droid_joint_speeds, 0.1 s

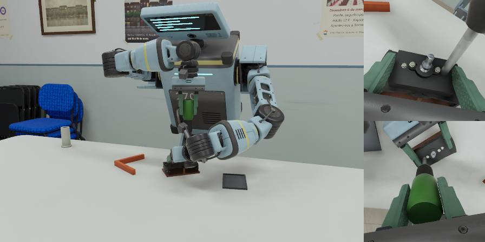R joints 124 3 -82 92 -85 99 70, 437 61 222, 1 0 -100, 33 -94 0, 37. L joints 87 17 -67 62 119 -101 79, 455 41 52, -72 -53 -46, -59 81 0, 79. Torso joints 377. Base. Camera 1408 363 397, -93 -31 -20, -32 95 0

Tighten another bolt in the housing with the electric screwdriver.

[-0.01, 0.01, -0.01, 0.02, -0.01, -0.01, 0.01, 1.00, 0.00, 0.00, 0.00, 0.00, 0.00, 0.00, 0.00, 0.41, 0.000, 0.000, 0.000, 0.00]
